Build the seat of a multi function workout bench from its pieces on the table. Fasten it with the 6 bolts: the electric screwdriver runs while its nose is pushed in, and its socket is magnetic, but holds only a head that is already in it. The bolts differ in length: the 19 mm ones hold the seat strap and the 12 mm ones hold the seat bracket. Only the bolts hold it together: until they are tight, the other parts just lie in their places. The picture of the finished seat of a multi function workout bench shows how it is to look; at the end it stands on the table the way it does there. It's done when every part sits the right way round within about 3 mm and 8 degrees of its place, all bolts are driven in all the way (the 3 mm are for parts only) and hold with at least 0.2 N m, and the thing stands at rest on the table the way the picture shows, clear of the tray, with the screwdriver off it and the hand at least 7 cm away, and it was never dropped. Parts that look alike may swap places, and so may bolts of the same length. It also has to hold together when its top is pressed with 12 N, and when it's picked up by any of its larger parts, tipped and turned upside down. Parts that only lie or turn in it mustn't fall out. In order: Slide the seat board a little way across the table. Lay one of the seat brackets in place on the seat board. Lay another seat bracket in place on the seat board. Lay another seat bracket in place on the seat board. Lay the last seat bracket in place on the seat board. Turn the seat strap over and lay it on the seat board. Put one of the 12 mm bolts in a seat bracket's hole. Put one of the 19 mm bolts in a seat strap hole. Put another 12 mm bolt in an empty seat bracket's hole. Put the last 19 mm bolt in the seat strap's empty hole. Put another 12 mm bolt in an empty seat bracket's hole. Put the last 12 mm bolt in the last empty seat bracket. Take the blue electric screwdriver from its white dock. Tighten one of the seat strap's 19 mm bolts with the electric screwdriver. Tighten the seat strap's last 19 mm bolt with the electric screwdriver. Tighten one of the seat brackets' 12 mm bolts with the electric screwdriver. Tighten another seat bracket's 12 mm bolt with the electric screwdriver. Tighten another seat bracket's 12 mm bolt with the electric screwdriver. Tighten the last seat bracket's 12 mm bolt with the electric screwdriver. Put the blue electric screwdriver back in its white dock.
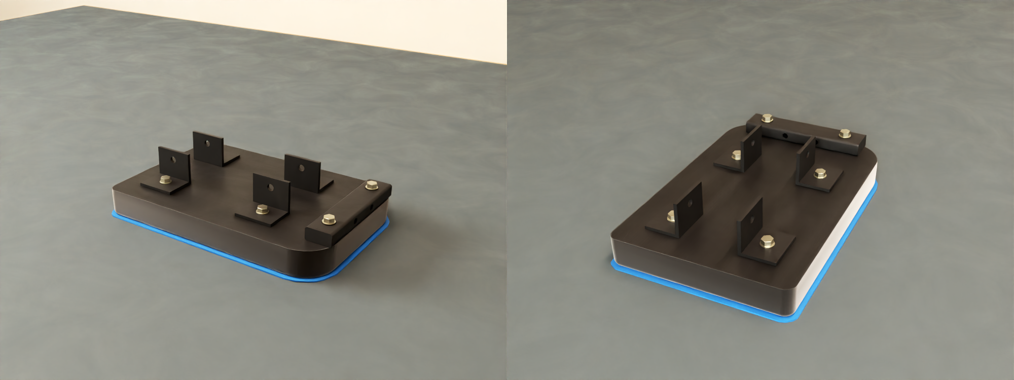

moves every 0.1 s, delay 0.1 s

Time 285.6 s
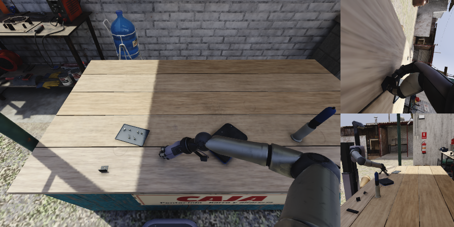C550 R496656324468580551415500447019t512524604i520555605m506556605r491534555e587593280 E500550

R499497502481500487500
R498497502481500487500
R498497502480500487500
R498497501480500487500
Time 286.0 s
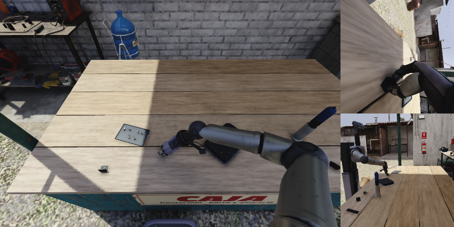C550 R496655324478591534416500447019t512524604i520555605m506556605r491534555e582590285 E500550

R498497501480500487500
R497497501481500487500
R497497501482500488500e474500515
R497497501487500491500
